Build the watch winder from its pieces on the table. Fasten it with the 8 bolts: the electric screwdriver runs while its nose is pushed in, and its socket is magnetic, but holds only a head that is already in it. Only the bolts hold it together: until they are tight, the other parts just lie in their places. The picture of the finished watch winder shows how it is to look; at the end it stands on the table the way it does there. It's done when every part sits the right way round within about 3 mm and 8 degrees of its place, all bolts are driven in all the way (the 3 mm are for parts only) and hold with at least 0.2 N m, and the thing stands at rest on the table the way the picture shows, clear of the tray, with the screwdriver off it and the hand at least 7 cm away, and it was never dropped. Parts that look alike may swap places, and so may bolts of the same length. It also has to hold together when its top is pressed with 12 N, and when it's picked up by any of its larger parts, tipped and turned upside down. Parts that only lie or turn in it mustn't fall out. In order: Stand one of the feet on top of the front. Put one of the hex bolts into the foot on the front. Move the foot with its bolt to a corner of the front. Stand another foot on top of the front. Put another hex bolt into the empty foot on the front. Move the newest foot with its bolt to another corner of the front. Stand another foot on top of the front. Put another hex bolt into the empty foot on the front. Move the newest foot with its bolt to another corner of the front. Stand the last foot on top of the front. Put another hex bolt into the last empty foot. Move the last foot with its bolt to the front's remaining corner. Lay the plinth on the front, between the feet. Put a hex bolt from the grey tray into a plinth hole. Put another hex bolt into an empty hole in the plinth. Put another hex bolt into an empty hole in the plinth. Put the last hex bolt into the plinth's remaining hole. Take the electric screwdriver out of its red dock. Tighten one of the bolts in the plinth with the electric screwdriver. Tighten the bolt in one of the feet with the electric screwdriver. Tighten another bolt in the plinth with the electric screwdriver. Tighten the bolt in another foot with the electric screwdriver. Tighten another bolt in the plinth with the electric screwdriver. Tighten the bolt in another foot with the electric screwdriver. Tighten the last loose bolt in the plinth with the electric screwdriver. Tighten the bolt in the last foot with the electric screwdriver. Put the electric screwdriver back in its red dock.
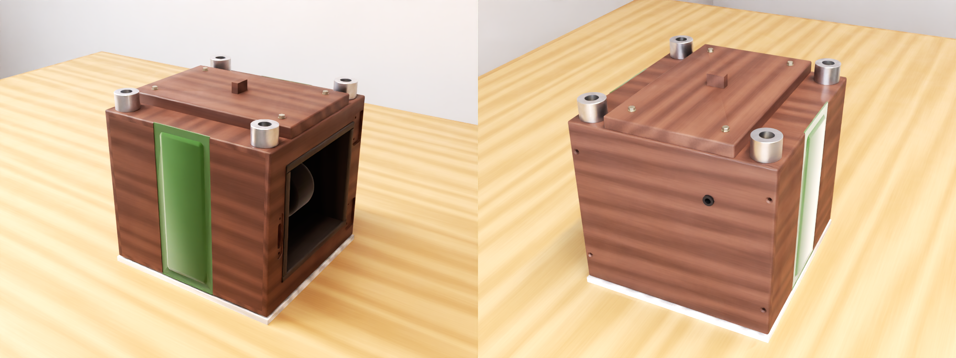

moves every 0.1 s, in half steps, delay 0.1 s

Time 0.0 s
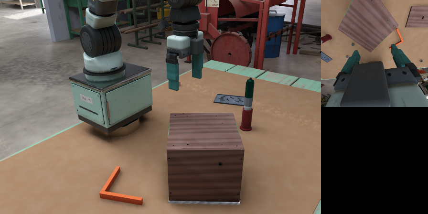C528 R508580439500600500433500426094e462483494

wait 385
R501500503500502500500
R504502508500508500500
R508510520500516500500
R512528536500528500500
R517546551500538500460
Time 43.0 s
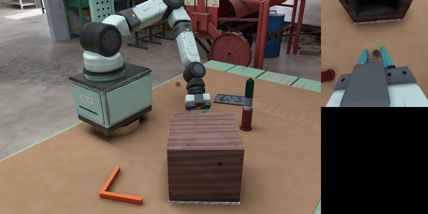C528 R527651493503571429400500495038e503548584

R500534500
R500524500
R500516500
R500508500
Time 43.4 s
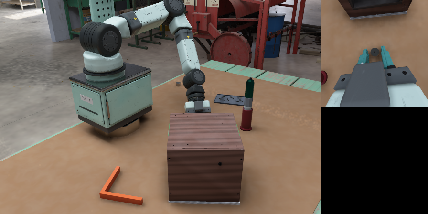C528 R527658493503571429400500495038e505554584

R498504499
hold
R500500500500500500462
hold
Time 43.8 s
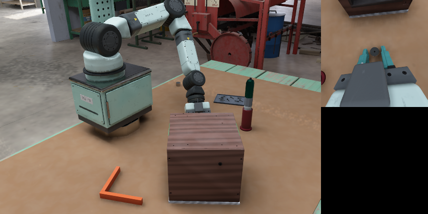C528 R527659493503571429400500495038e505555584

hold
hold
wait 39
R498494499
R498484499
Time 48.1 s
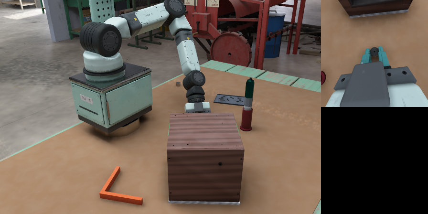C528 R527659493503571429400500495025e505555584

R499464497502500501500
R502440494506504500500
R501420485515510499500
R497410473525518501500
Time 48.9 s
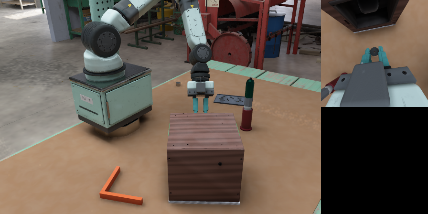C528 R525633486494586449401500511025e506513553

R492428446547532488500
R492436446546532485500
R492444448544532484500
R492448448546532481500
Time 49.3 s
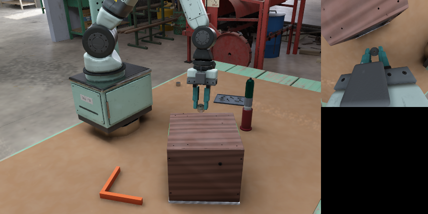C528 R524618475494598481406500533025e492493516

R493452450544530478500
R494456449541532475500
R494462449540532472500
R491470450538532472500
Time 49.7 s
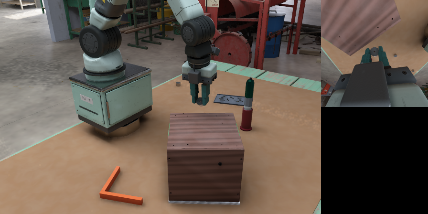C528 R522607464508599512416500554025e478488495

R489476449537532469500
R489484449533532468500
R490496452532530467500
R491510456527528467500
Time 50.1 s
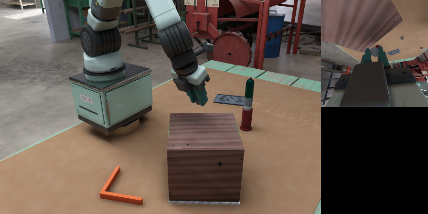C528 R520601453535588533431500573025e468491481

R492526465521522472500
R494540476514516480500
R495540490509510488500
R495530496
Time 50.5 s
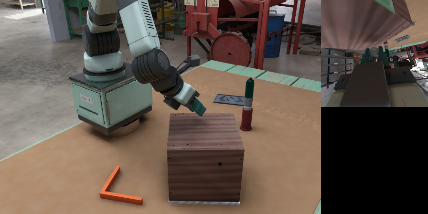C528 R518606446557572539444500583025e463498467

R498518499
hold
hold
R500500500
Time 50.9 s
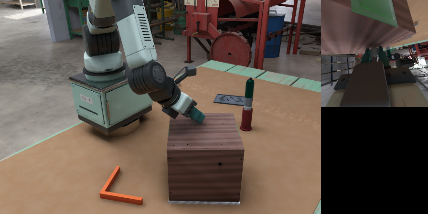C528 R518610445559571538446500584025e463501463

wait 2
R498504499
R498508499
R498508499
R500508500
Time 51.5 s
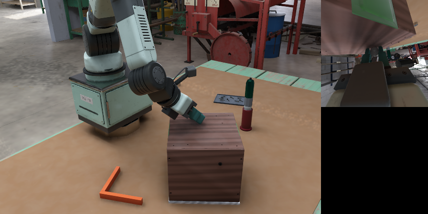C528 R518611445559571538446500584025e463501463

R500508500
R500508500
R500500500
hold
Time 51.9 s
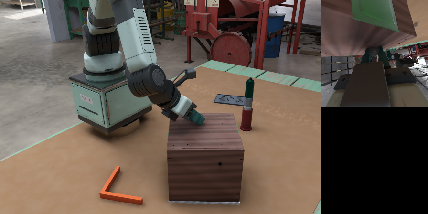C528 R518612445560570539445500584025e463502462

hold
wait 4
R500500500500500500514
R500500500500500500508
hold
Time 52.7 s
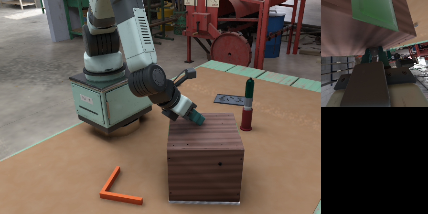C528 R518612445559571538446500584025e463502462

hold
hold
hold
hold
R500500500496500505500
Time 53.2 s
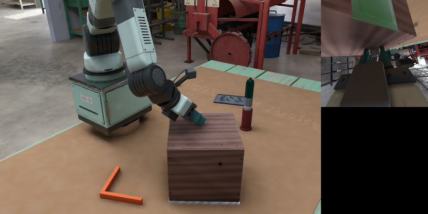C528 R518612445559571538446500584033e463502462

R500500500491500514500
R501500503485500524500
R502500501479500535500
R502500501474500541500
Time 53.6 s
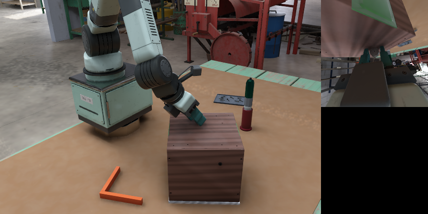C528 R518612445550581532446500584033e466499467

R502500501471500543500
R504500501471500545500
R502498501471500545500
R502498501471500545500
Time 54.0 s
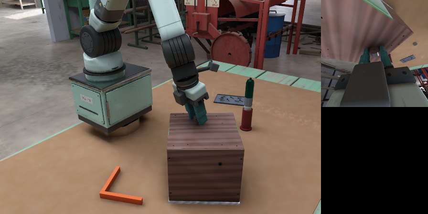C528 R518612446522597514446500584033e476494481

R502500501471500545500
R504500501472500547500
R502500501470500546500
R500500500470500546500
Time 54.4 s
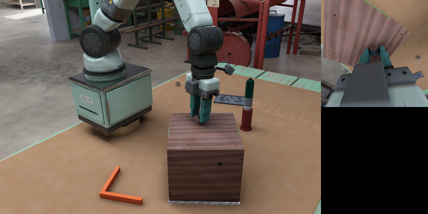C528 R519612445490599494446500584033e491496497

R499502502470500546500
R499502502472500545500
R499502502472500545500
R500502500475500540500
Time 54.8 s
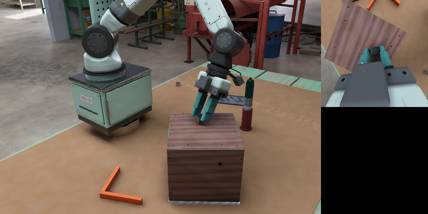C528 R519612446459587474446500584033e507507513

R502500501477498532500
R500500500485500524500
R500500500490500515467
hold
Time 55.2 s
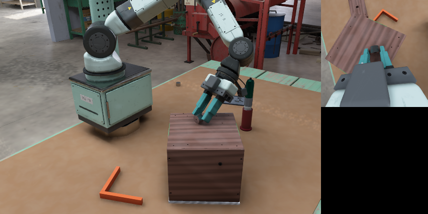C528 R519612446442572462446500584033e517520522

R500500500499500502500
hold
hold
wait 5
R499500502501500498500
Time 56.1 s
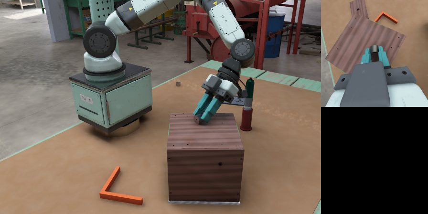C528 R519612446441571461445500584025e518522523

R497498501505500493500
R498496499510500485500
R501494498515500476500
R502494501521500467500
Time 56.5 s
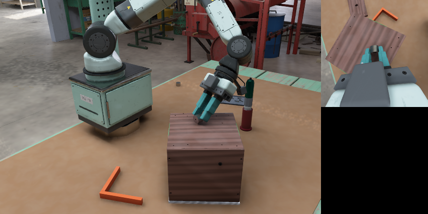C528 R519611446446577465445500584025e516518522

R500496500527500461500
R498494499530500454500
R500494500530500454500
R500494500530500454500
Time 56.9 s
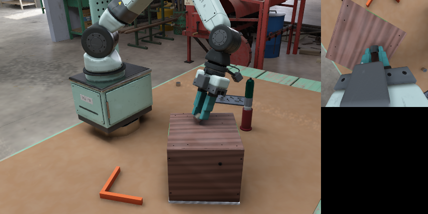C528 R519610446472594482445500584025e504504511

R500496500529500455500
R498498499530500454500
R500498500530500454500
R500500500529500455500
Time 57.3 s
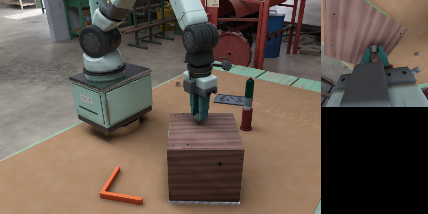C528 R519610446505600503445500584025e487494495

R500500500529500455500
R498502499532500454500
R498504499532500454500
R498504499527500457500
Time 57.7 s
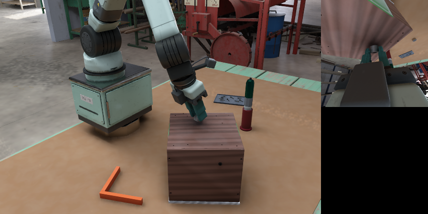C528 R518610446536590524445500584025e473494479

R499504497525500460500
R501504498520500469500
R500506500514500480500
R500504500507500488500
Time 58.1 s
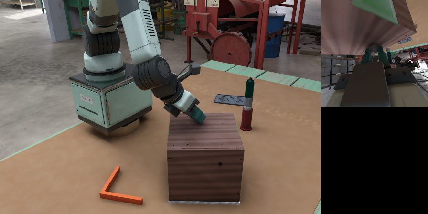C528 R518611445557574537445500584025e465499466

R500502500
hold
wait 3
R500504500
R499508502
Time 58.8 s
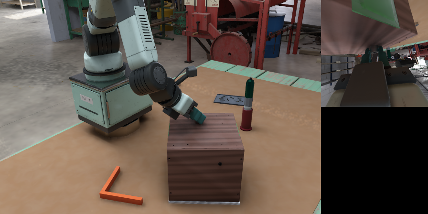C528 R518611445559571538445501584025e463501463

R500500500
hold
hold
hold
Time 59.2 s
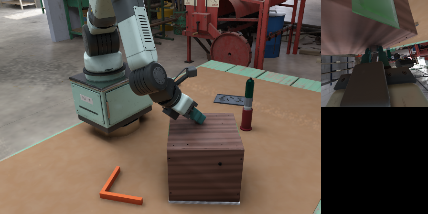C528 R518611445559571538445501584025e463501463

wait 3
R500500500500500500514
R500500500502500501509
hold
R500500500500500500500
hold
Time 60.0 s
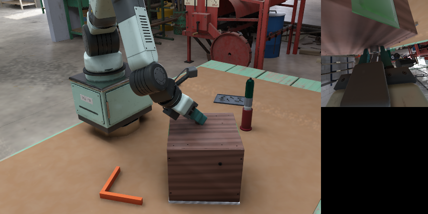C528 R518611445559571539445500584034e463502463

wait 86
R499494502
R499474502
R502460505499498502500
R508460520495494507500
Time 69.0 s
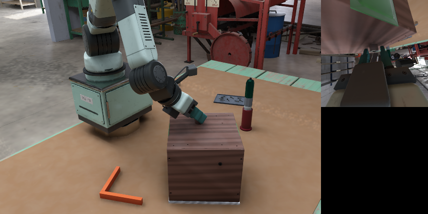C528 R518609446559571538445500584034e463500464

R515474540491490514476
R526492567483482522500
R533510589479476527500
R537522595477472528500
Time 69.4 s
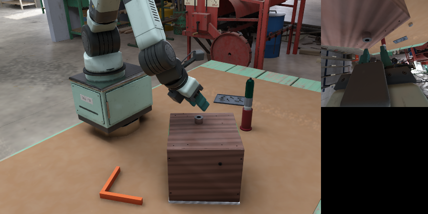C528 R521604454550578538439500579028e466493474

R537526590475474527500
R537528595473474526500
R537528590472476524500
R537532590470474523500
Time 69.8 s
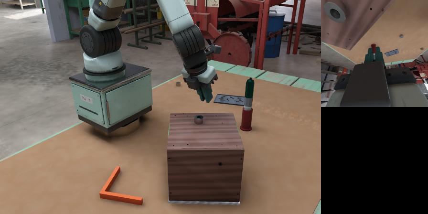C528 R529609473526592529425500566010e476490489

R535534590471474521500
R535532590471474519500
R536530588470476517500
R537532590468476516500
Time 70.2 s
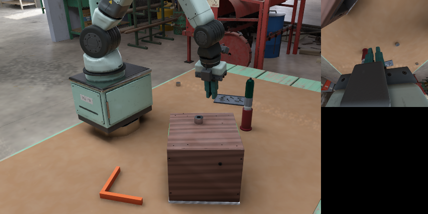C528 R536615492508599513414500551010e489492507

R537532589468476516500
R537534589467476513500
R536534586468476512500
R536534588469476510500
